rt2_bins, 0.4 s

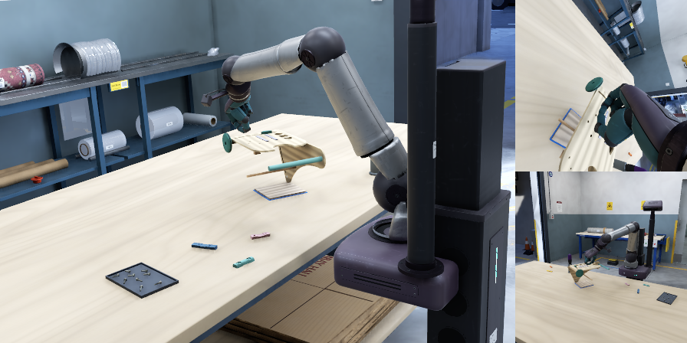R 614 -142 197, -17 -33 -93, 90 -45 -1, 0, tips 18 40 106, 19 52 108, 7 45 62, -10 43 56, -22 42 51. Base. Camera -560 1277 622, 60 -75 -28, -79 -61 -6

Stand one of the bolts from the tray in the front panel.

0 145 74 123 112 138 96 255 128 128 128 128 128 128 128 128 128 128 128 128 128 128 128 128 128 128
